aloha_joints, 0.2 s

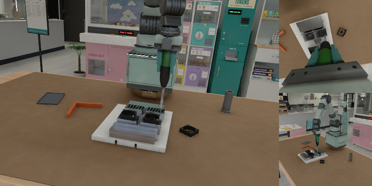R joints -9 23 11 121 -7 36 29, 376 95 240, 0 0 -100, 7 100 0, 37. Camera 1210 152 428, -93 -17 -33, -20 98 7
[-0.161, 0.402, 0.189, 2.115, -0.125, 0.635, 0.507, 0.39]

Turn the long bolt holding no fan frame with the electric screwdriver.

[-0.271, 0.393, 0.058, 2.113, -0.037, 0.636, 0.941, 0.00]
